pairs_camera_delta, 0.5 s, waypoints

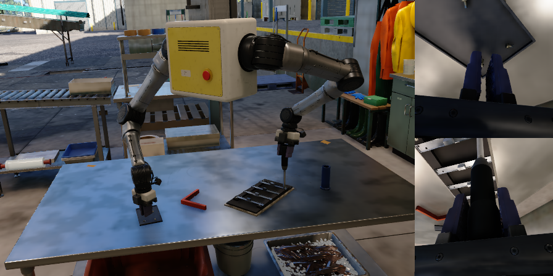R 348 71 1749, -14 98 12, 72 18 -67, 34. L -254 308 1620, 8 94 34, 76 17 -62, 10. Base. Camera 819, -5 -95 -31

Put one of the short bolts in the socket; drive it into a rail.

R: position x=-1 y=+3 z=+1 rotation rx=+0.2 ry=+0.2 rz=-0.2 grip=-34 | L: position x=+0 y=+0 z=+0
